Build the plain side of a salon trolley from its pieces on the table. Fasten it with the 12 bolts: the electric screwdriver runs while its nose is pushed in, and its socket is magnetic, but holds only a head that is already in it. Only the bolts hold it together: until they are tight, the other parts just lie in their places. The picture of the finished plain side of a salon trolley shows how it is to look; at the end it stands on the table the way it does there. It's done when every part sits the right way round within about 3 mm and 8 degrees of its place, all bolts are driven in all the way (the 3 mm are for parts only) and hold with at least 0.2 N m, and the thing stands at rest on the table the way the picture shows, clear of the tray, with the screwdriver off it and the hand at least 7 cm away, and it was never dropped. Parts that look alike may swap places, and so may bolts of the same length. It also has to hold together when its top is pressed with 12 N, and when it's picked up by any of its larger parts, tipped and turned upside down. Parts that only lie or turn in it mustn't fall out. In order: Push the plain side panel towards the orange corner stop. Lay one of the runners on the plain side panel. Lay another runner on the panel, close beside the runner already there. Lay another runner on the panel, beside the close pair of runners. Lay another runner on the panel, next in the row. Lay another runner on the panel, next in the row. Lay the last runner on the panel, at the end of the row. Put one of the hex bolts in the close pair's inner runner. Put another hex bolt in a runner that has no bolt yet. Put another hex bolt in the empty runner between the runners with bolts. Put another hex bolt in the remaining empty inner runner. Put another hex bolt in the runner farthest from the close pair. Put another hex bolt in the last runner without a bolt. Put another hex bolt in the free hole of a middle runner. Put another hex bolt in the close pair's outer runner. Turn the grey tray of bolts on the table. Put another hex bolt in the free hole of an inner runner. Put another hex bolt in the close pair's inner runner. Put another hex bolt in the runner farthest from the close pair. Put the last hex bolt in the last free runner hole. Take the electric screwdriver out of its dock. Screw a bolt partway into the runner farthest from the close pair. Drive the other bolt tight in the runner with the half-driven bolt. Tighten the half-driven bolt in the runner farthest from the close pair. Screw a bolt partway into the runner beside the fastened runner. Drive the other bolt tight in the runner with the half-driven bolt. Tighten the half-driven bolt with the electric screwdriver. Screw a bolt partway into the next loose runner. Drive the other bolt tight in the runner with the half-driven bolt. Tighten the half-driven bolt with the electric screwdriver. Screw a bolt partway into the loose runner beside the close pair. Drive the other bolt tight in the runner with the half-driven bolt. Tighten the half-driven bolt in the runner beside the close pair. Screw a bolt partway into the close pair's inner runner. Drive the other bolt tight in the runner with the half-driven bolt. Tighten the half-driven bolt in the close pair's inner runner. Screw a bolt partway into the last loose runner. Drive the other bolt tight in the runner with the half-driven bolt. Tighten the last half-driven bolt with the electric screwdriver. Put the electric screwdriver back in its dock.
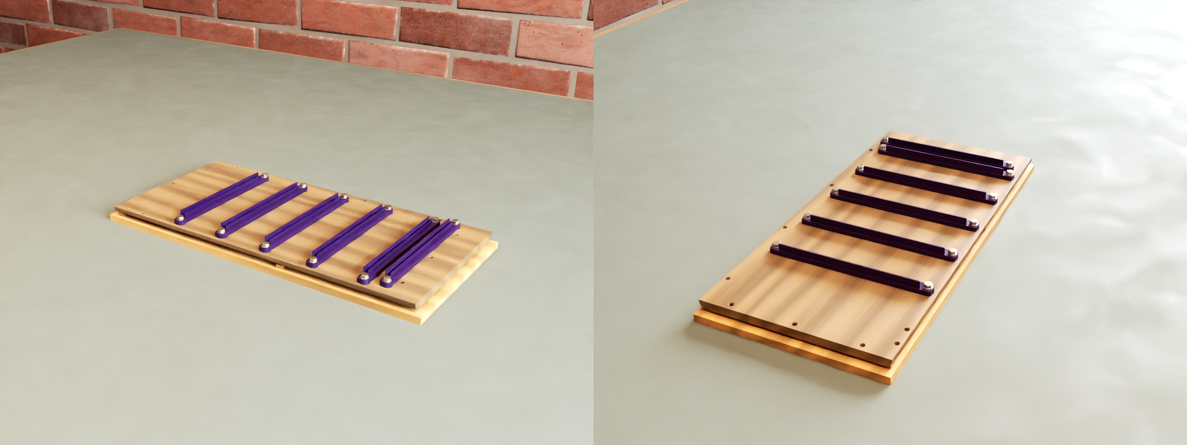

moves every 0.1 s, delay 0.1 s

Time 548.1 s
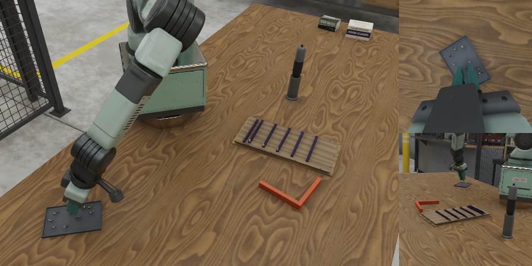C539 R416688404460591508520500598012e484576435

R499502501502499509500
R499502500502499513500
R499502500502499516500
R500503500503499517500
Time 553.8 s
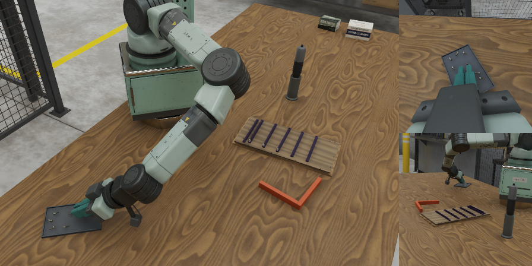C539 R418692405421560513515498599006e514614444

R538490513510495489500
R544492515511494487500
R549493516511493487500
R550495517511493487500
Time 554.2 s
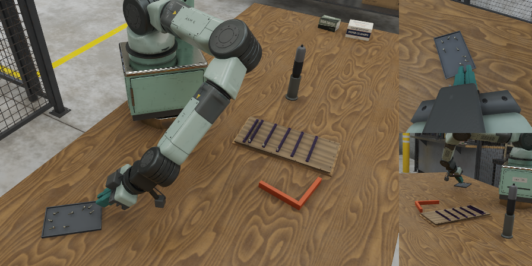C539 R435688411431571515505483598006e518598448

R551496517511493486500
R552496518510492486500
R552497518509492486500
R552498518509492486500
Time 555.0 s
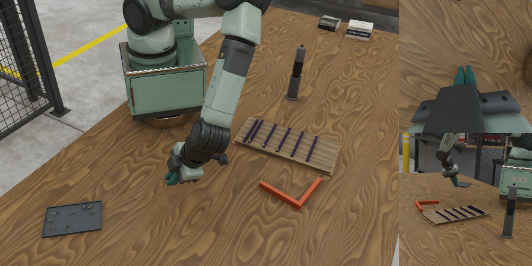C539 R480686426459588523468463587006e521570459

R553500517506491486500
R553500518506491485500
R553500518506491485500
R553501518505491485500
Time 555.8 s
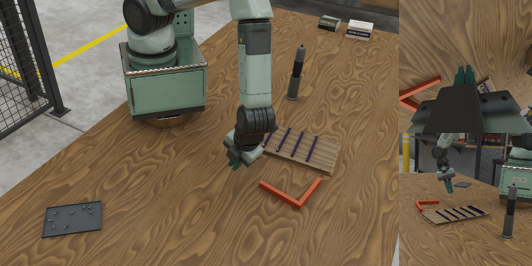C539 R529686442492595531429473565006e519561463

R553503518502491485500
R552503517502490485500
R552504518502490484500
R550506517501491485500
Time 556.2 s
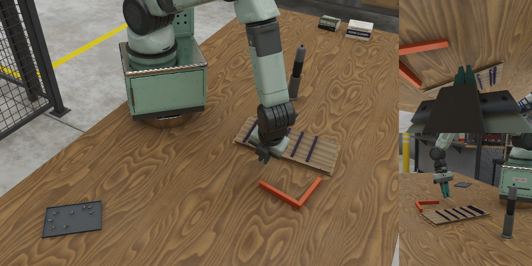C539 R552687449509594534416489553006e520563462

R544507515501493488500
R533507511500495492500
R521508507500498496500
R511506504
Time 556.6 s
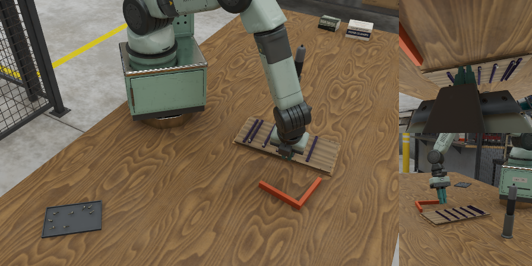C539 R566690454518592535411500546006e521567461

hold
R501500500
R500500499
hold
Re496500496
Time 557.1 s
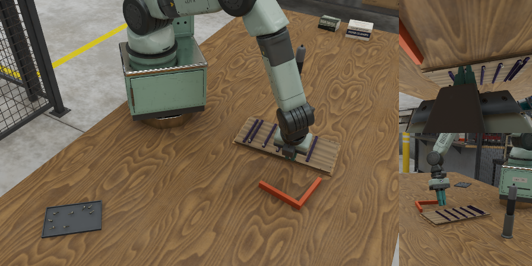C539 R568691454518592535411500547006e523569461

hold
hold
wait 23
R500500501
R501500502
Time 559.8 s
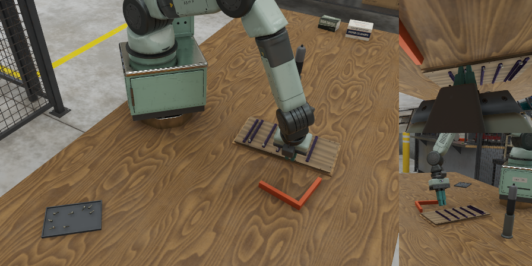C539 R568691454518592535412500547006e522569460

R502501503
R503502505
R504503507
R503504505
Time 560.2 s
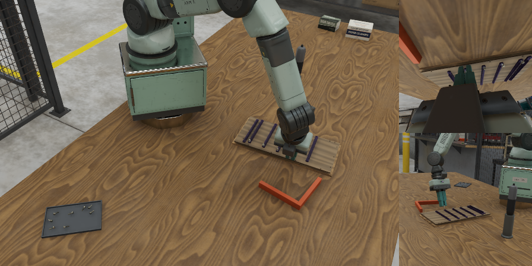C539 R569692456518592535411500547006e522569461

R501504502
hold
hold
hold
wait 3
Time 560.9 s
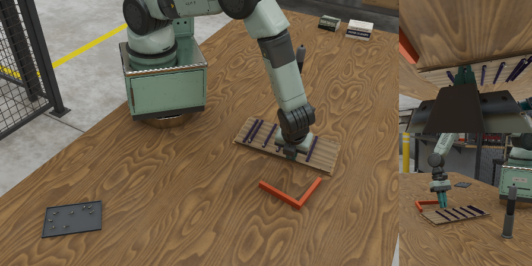C539 R569693457518592535411500547006e523570461

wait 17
R500501500
R500502500
R500503500
R500503500
R500503500
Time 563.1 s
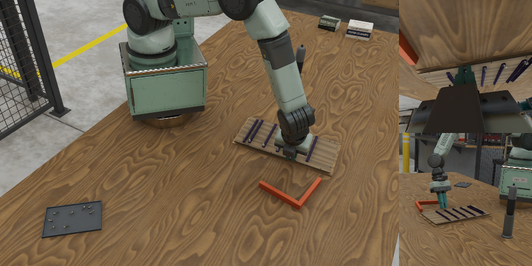C539 R569694457518592535411500547006e523570461

R500503500
R500502500
R500501500
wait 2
R500501500
hold
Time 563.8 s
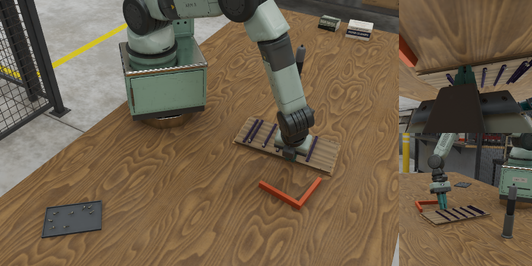C539 R569695457518592535411500546006e523571461

hold
R501501500
hold
hold
hold
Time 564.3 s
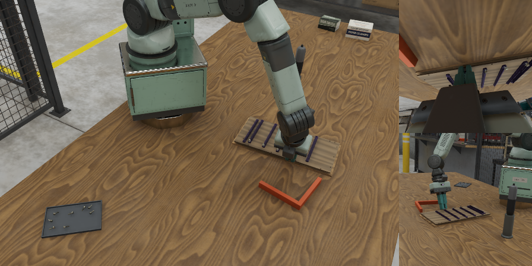C539 R569695457518592535411499546006e524572461

hold
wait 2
R500501500
R500500500
hold
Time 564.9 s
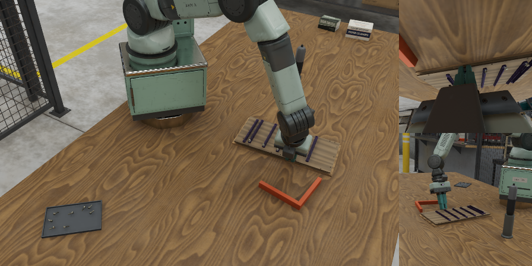C539 R569695457518592535411500546006e523571461

R500500500500500500514
R500500500500500500506
hold
hold
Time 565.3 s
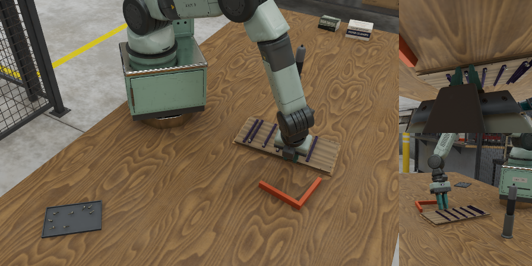C539 R569695457518592535411500547018e523571460

hold
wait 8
Re497500497
hold
hold
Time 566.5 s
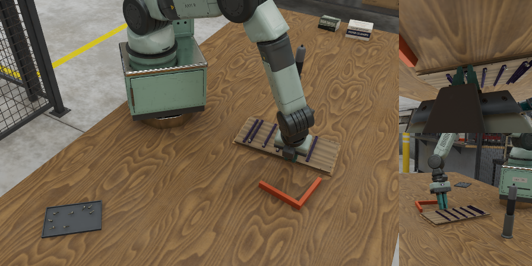C539 R569695457518592535412500547012e523571460

hold
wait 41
R500497500
R500492500
R495488498499501502500
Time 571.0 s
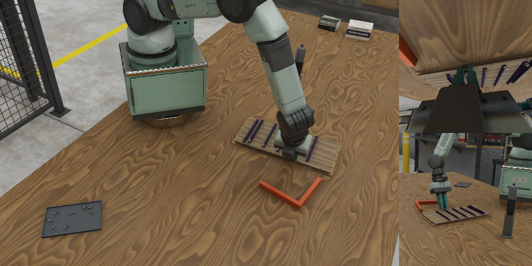C539 R569695457518592535412500547012e523571460

R484488494497504505500
R472489490495507509500
R462491486494509512500
R455493483493510513500
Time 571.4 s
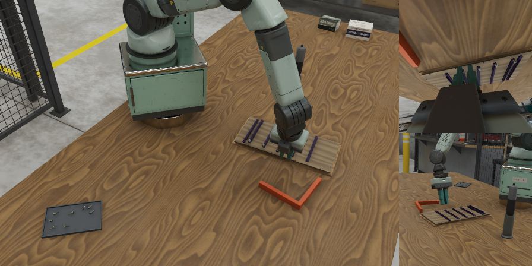C539 R563690455514594531414496552012e522564463

R451495481492510512500
R449495481492510512500
R449496481492511512500
R450497481491510511500
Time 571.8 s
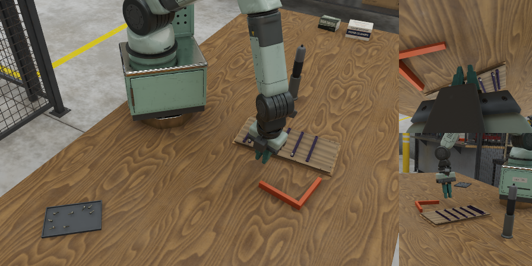C539 R542687447500598519425487565012e521557468

R448497480491509510500
R449497481491509509500
R448498481491509509500
R450499481492508509500
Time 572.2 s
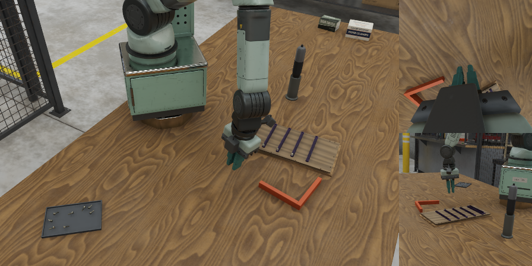C539 R517686438486599506439487578012e520554470

R449499481492508508500
R448498481492508507500
R449498481492507507500
R449499480492507506500
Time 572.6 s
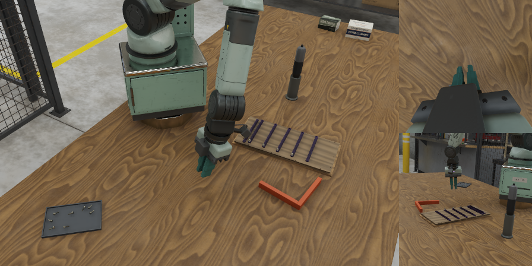C539 R498685431477597498449490585012e519555468

R450499481493506506500
R450500482494505505500
R451500481494505504500
R449499481494505504500
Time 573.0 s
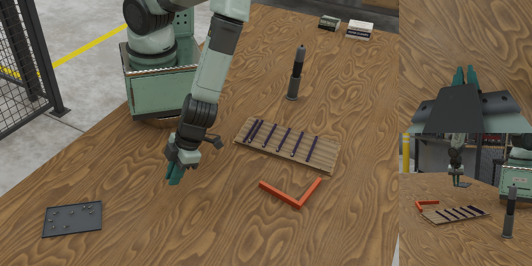C539 R476685423468594491458495590012e515557461

R451500482495504504500
R450501482496502503500
R451500481
R452500481
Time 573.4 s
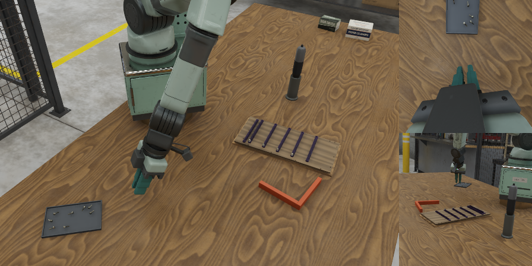C539 R454685415462592486463499593012e504560452

R452501482
R451501482
R452501481
R452502481
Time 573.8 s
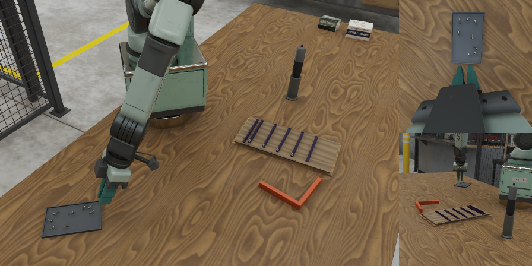C539 R430685406462591485463500593012e481561441

R452503482
R454503484
R459504485
R468505488
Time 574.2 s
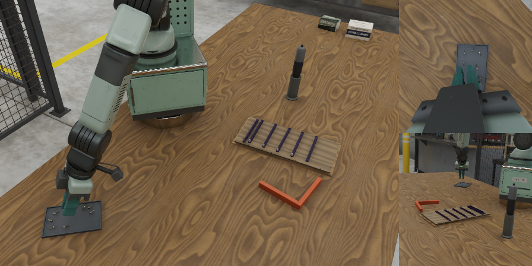C539 R412686399462591485463500593012e467564437

R480505492
R489504496
hold
hold
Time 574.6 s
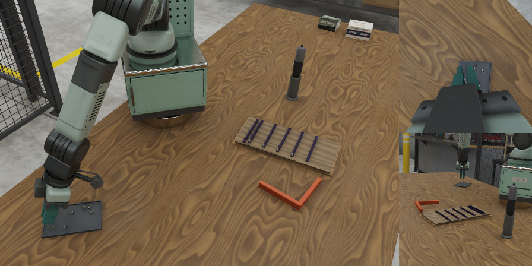C539 R402688396462591485463500593012e459568435

R500500499
hold
hold
hold
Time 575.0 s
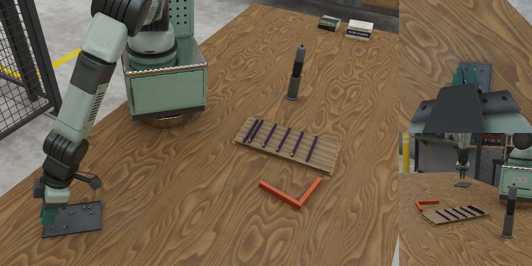C539 R401688396462591485463500593012e458568435

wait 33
R500500500499501502500
R500501500498501506500
R500502500496500510500
R500503501495500513500
R500503500494500515500
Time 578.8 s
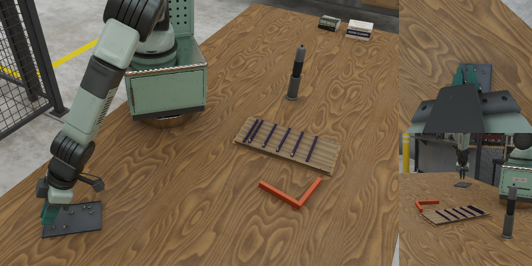C539 R401689396455588483464500593012e466571434

R500503500493500516500
R501504500493500517500
R501506501494500517500
R501509500494500516500
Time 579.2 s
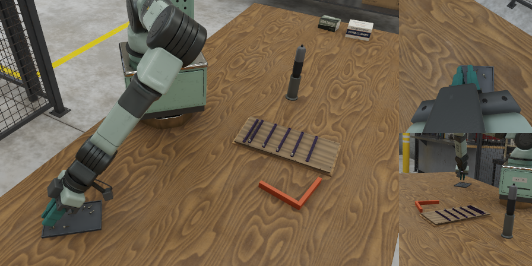C539 R401690396436573475464500593012e488587433

R500510500495500512500
R500511500497500507500
R500509500
hold
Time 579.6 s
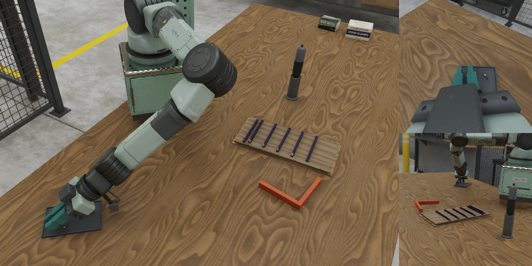C539 R402694396425559471464500593012e504608438

R500501500500500500488
hold
hold
hold
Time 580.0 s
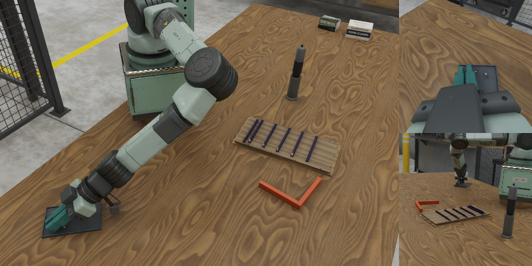C539 R402696396424559471464500593007e504610439

hold
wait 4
Re497495498
hold
hold
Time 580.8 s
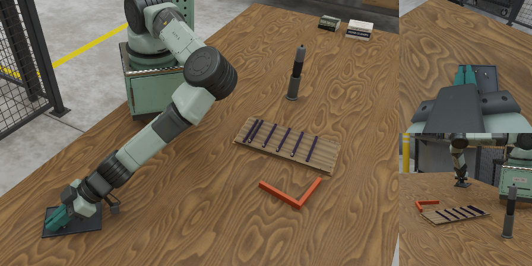C539 R402696396424559471464500593006e504609438

hold
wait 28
R501498500
R501493500
R507489502502500499500
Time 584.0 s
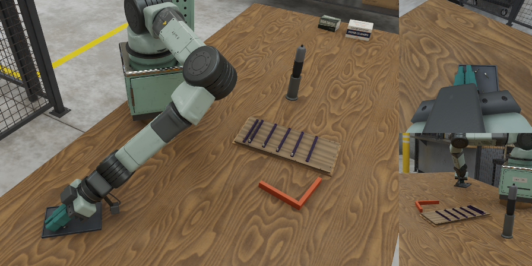C539 R402695396424559471464500593006e504609438

R520487506504499497500
R533487510507498494500
R543489513510497492500
R548492515511497492500
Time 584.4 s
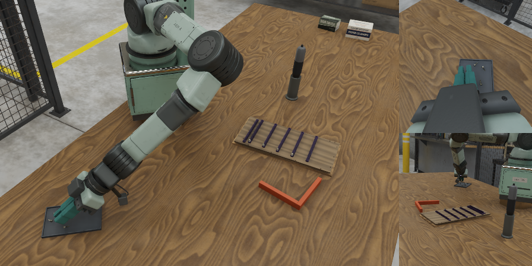C539 R410690398428564473462497592006e507598440

R551495516511497492500
R551496516511497492500
R552496516511496491500
R552497516510496491500
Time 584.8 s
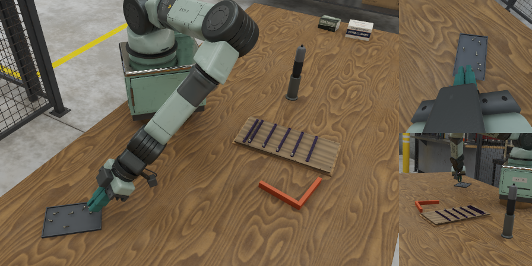C539 R431687405438576481457487589006e516585448

R552498516509496491500
R553498516509496491500
R551498516510496492500
R552499516509496492500
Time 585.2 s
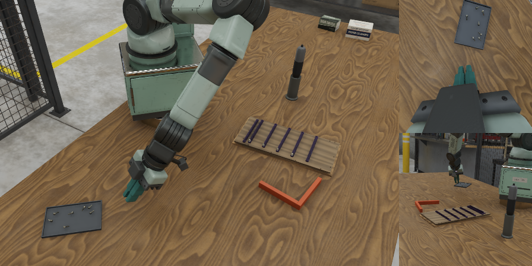C539 R454686411449585488449481584006e521574457

R553499516509496491500
R553499516509495491500
R551499516508495491500
R552500516508496491500
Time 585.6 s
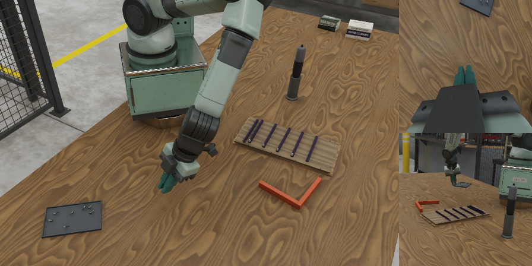C539 R477686418461592497441477577006e524567464

R553500516508496490500
R551501516508495490500
R551501516507495491500
R552501516507495491500
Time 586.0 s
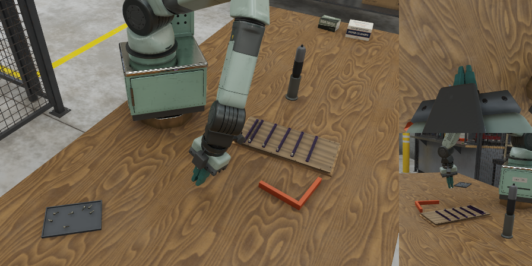C539 R499686425474596505432478570006e525563468

R553500516507495490500
R552501516507496490500
R553501516507496490500
R552502516506495490500
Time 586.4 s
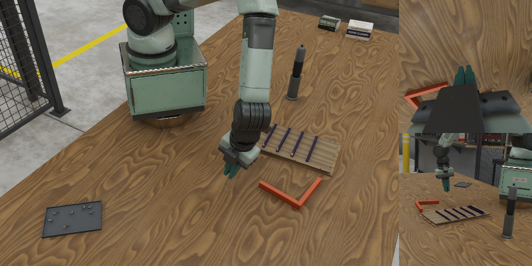C539 R525686433488598515424481562006e526562471

R552502516506495489500
R552503516506495489500
R551503515506495490500
R551503516506496490500
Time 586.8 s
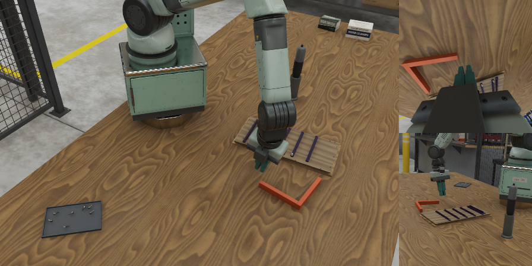C539 R545687439500597522418487555006e527563470

R552504516505496489500
R550505515505496489500
R544506513504496491500
R536507511503497494500
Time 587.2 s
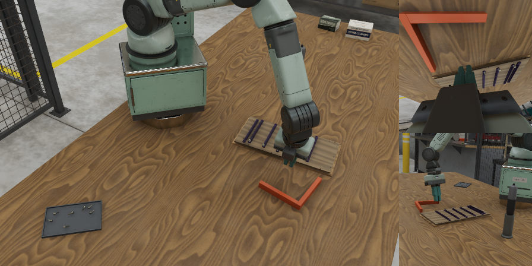C539 R569689446514594531413497548006e530571468

R523507508501499497500
R512506504
hold
hold
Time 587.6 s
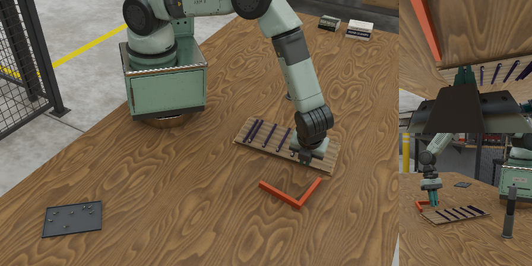C539 R578691449517593533412500547006e532575469

R500500500
R500500500
Re492499490
hold
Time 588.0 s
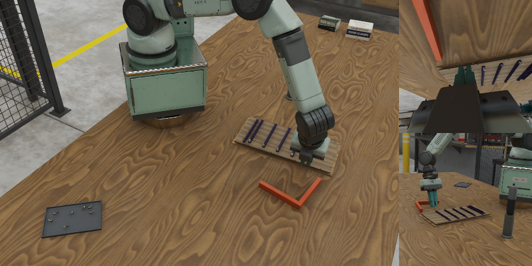C539 R578691449517593533412500547006e532575469

hold
hold
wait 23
R501500501
R502501503
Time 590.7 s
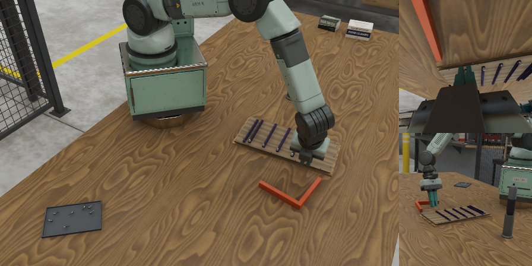C539 R578691449517593533412500547006e530575466

R503502506
R504503507
R503503505
R501503503
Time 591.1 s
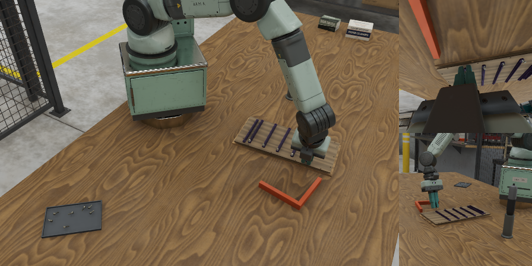C539 R580692451517593533412500547006e531575467

R500503501
hold
hold
hold
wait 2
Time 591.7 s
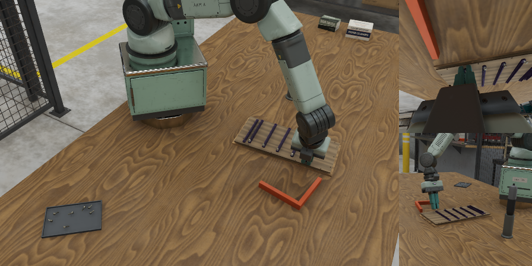C539 R580693452517593533412500547006e531576467

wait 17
R500501500
R500502500
R500503500
R500503500
R500503500
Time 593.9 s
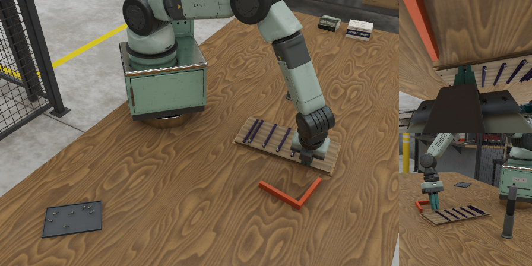C539 R580694452517593533412500547006e531576467

R500503500
R500502500
R500502500
hold
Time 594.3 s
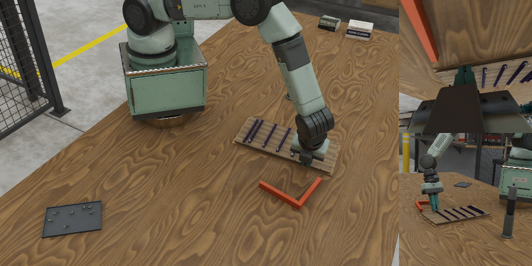C539 R579695452517593533412500547006e531577467

hold
R500501500
hold
hold
